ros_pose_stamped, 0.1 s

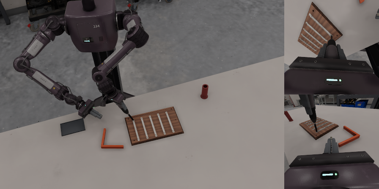R 474 0 840, 48 83 -28, 86 -50 0, 2. L 475 147 915, 0 33 -94, -65 -72 -25, 31. Base. Camera 1642 324 2324, -66 -3 -75, 3 100 -7
right_pose: {position: {x: 0.4744, y: -0.0004, z: 0.8398}, orientation: {x: -0.695, y: -0.398, z: -0.519, w: 0.300}}
right_gripper: {position: 0.0018}
left_pose: {position: {x: 0.4750, y: 0.1474, z: 0.9152}, orientation: {x: -0.926, y: 0.339, z: 0.058, w: 0.158}}
left_gripper: {position: 0.0314}
base: {forward: 0.0000, left: 0.0000, turn_left: 0.000}

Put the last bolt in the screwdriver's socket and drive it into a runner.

right_pose: {position: {x: 0.4743, y: -0.0009, z: 0.8401}, orientation: {x: -0.695, y: -0.398, z: -0.519, w: 0.300}}
right_gripper: {position: 0.0000}
left_pose: {position: {x: 0.4751, y: 0.1356, z: 0.9133}, orientation: {x: -0.919, y: 0.337, z: 0.071, w: 0.190}}
left_gripper: {position: 0.0000}
